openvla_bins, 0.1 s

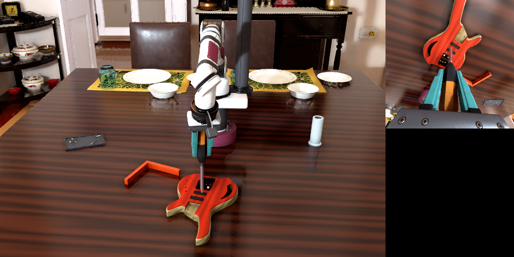R 25 64 1119, -3 72 70, -99 6 -10, 28. Camera 1467, -1 -91 -42

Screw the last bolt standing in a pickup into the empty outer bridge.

128 123 137 128 128 128 55
